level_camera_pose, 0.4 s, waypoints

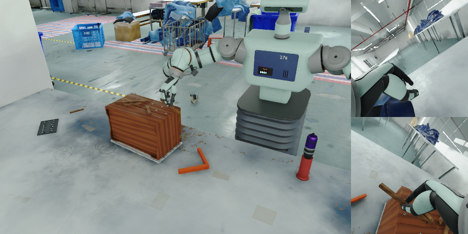R -43 500 1003, 7 99 -12, -87 0 -50, 0, tips 13 32 104, 14 46 105, 6 38 53. L 519 434 542, -36 92 -14, 43 29 85, 6, tips 13 -26 104, 13 -52 105, 5 -36 62. Base. Camera 750, -2 49 87, 100 4 0
R489625501507599488413500450000t500500500i500500500m500500500 L630609385464592486543529585006t500500500i500500500m500500500 B500500500

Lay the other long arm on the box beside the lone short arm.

R478626512504599487405500468000t501512495i502489496 L630608385464592486543529586005i500500501
